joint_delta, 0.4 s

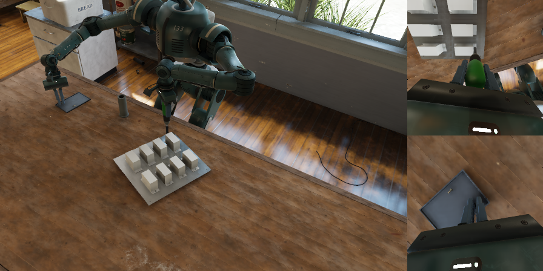R joints 56 56 -67 69 -82 65 -62, 537 -359 18, 17 39 -91, 91 -41 0, 7. L joints 96 60 -93 125 -86 90 41, 364 223 186, 0 0 -100, -42 -91 0, 35. Torso joints 359. Base. Camera 1138 1023 1091, -58 -44 -68, -65 76 5

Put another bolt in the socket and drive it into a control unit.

R503503500511497502510497 L494501497502493495501466 B500500500
